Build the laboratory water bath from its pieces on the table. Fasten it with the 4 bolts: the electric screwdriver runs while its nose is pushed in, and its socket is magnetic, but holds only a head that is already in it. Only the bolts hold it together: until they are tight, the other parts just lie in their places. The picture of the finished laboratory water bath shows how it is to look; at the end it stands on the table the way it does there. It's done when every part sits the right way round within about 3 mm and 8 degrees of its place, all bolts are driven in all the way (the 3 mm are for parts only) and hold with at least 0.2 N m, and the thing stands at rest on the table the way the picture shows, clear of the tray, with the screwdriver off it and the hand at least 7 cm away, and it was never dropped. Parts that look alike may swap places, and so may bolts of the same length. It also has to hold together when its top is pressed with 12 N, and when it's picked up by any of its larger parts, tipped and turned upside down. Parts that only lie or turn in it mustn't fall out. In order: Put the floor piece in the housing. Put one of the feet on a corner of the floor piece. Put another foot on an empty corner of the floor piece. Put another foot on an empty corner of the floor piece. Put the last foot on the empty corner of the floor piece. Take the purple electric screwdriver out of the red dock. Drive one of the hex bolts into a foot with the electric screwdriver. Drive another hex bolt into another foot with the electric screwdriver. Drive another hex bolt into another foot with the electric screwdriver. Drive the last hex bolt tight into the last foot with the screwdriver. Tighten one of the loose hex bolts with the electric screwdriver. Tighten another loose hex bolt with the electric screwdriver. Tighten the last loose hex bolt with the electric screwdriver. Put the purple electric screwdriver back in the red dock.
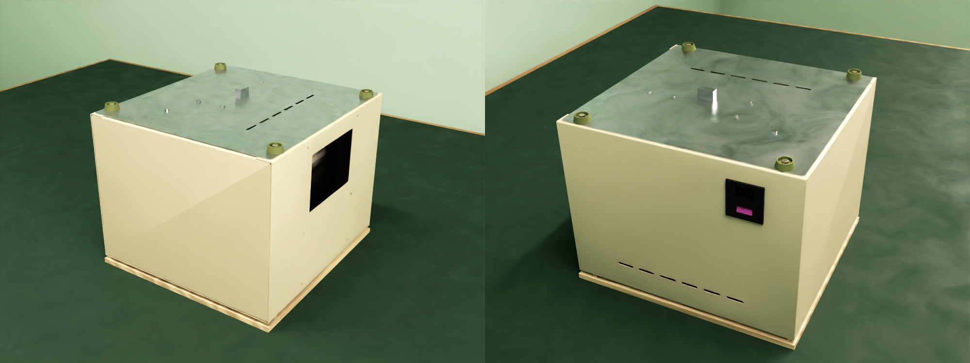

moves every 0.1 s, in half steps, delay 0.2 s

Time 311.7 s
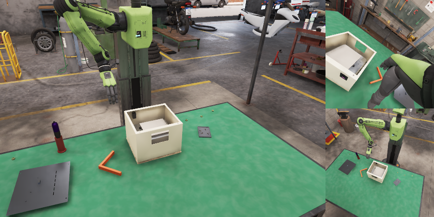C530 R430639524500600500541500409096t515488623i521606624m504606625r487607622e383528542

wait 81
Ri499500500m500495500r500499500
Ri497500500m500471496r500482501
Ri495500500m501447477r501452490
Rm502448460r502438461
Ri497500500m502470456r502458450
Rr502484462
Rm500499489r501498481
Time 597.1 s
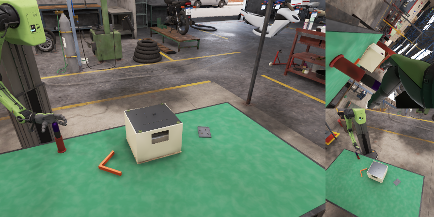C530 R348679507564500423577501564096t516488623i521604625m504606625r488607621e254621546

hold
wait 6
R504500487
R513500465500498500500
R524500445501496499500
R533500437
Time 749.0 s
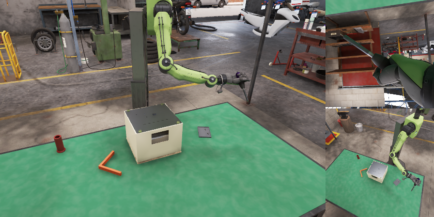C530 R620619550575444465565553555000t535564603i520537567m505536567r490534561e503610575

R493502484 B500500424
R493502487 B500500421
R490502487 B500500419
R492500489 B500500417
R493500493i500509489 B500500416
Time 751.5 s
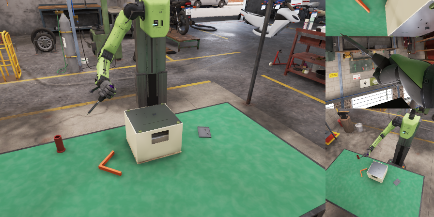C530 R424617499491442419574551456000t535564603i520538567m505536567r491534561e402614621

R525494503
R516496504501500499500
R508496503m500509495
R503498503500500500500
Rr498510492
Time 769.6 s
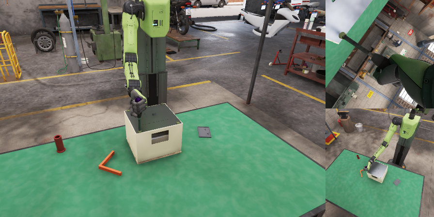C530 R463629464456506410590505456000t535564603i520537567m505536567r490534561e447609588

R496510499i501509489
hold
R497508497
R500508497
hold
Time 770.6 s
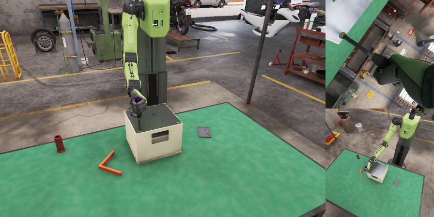C530 R462629464456507410590505456000t535564603i520537567m505536567r490534561e447609588

hold
hold
Ri500509490
R497508500
hold
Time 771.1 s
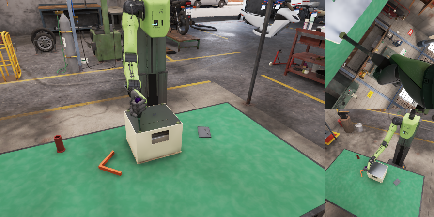C530 R462629464456507410590505456000t535564603i520537567m505536567r490534561e447609588

hold
hold
hold
Ri501509490r500510492
hold
hold
hold
hold
Rm501509495
hold
hold
hold
Ri501509490m500509495
hold
hold
Rr499510492
Rm499508494
hold
Ri502509489
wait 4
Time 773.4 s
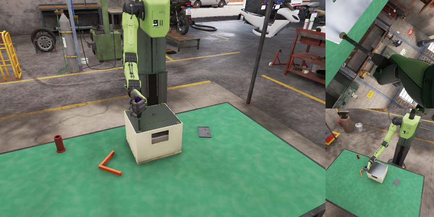C530 R462629464456507410590505456000t535564603i520538567m505536567r491534561e447609588

hold
Ri501509489
hold
hold
hold
hold
Rm501509495
Ri500509490
hold
hold
hold
hold
hold
Rm499508494
Ri501509489
Rr499509492
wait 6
Rm501509495
hold
Ri502509490
hold
hold
hold
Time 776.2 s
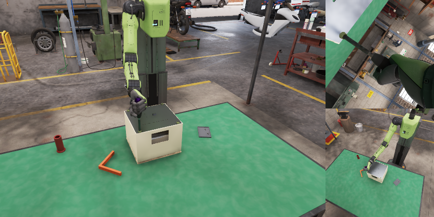C530 R462629464456507410590505456000t535564603i520538567m505536567r490534561e447609588

hold
Rm499508494
hold
Ri501509489
hold
hold
hold
Ri500509490
hold
hold
hold
Rm501509495
hold
Ri501509490
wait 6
Rm499508494r500510492
hold
Ri502509490
hold
hold
hold
hold
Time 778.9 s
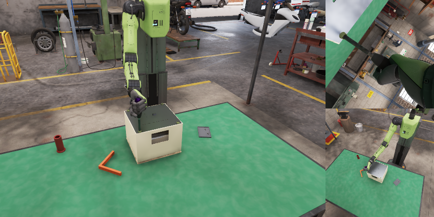C530 R462629464456507410590505456000t535564603i520538567m505536567r491534561e447609588

Rm500509495
Rr499510492
Ri501509489
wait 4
Ri500509489
Rm501508494
hold
hold
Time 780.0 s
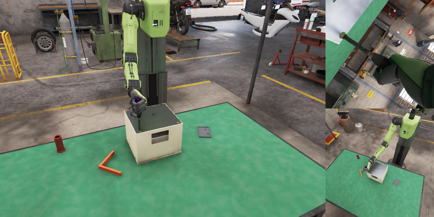C530 R462629464456507410590505456000t535564603i520538567m506536567r491534561e447609588

hold
hold
hold
Ri501509490m500509495
hold
hold
hold
Rm499508494
hold
hold
hold
hold
hold
hold
Rr499510492
hold
Rm501509495
Ri502509489
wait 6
Ri501509490m499508494
hold
hold
hold
R497510500i500509489
hold
hold
hold
R497510500
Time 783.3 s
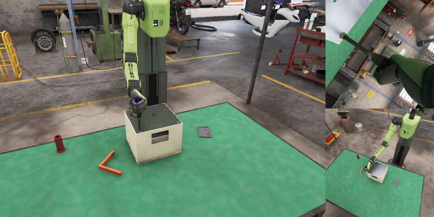C530 R462629464456507410590505456000t535564603i520538567m505536567r491534561e447609588

hold
Ri501509490m501509495
hold
hold
hold
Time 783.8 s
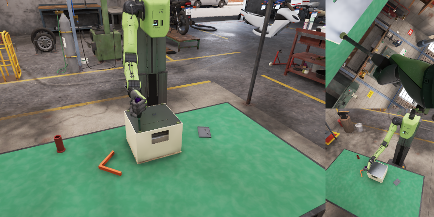C530 R462630464456507410590505456000t535564603i520538567m505536567r491534561e447609588

hold
hold
Rm500508494
hold
hold
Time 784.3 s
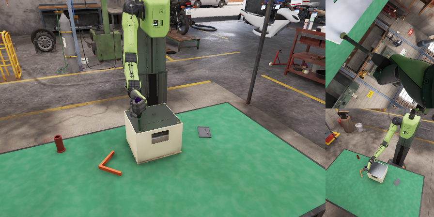C530 R462630464456507410590505456000t535564603i520538567m506537567r491534561e447609588

Ri502509489
hold
hold
hold
Rm499508494
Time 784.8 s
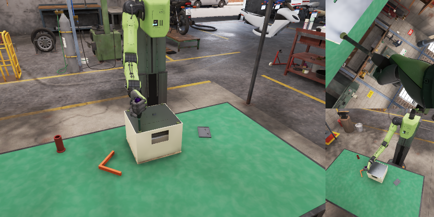C530 R462630464456507410590505456000t535564603i520538567m506536567r491534561e447609588

hold
hold
Ri501509489
hold
Rm500509495
hold
hold
hold
Ri500509490
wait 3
Rm501508494
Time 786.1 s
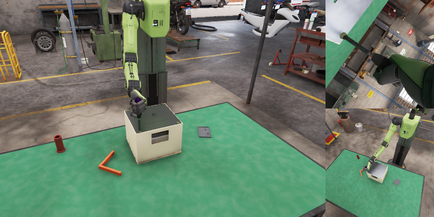C530 R462630464456507410590505456000t535564603i520538567m505536567r491534561e447609588

hold
Ri501509489
hold
hold
hold
hold
Rm500509495
hold
hold
hold
Ri502509489m499508494
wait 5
Ri501509490
hold
Rm500509495
hold
hold
hold
Rm501508494r500510492
hold
Ri500509489
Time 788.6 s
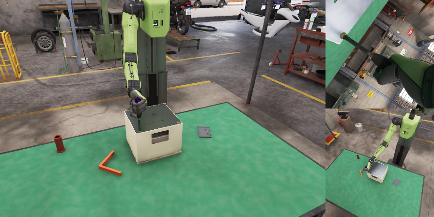C530 R462630464456507410590505456000t535564603i520538567m505537567r491534561e447609588

hold
hold
hold
hold
Rm499508494r499510492
hold
Ri501509489
hold
hold
Rm500509495
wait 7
R499502499i502509490
R499482499m501508494
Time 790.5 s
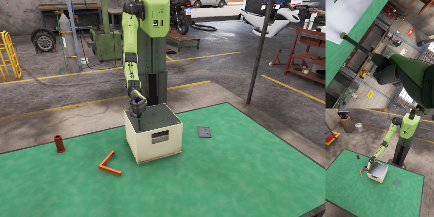C530 R462630464456507410590505456000t535564603i520538567m505537567r491534561e447609588

R500458497499500499500
R504428493492500494500
R510428499489498489500
R517444509485496484500
R518468513486496486500i500508489r498510492
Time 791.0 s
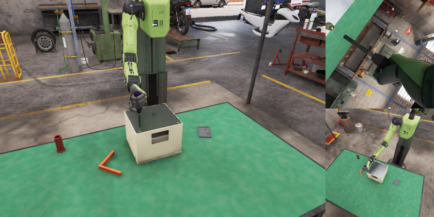C530 R463620463456505410590501456000t535564603i521538568m506536567r491534561e447610588

R511486509492498491500m499508494
hold
R501498501
hold
hold
R503500500 B500500503
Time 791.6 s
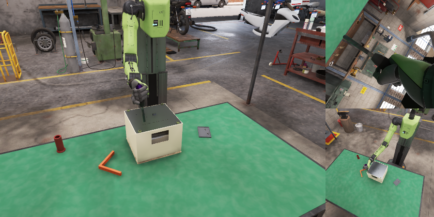C530 R466613465458501409590490459000t535564603i520537567m505536567r490534561e447611590

R514500500501498499500m500509495r500510492 B500500511
R534498500 B500500522
R557498500500496500500 B500500534
R571498501500494500500 B500500545
R572498505501494499500 B500500554
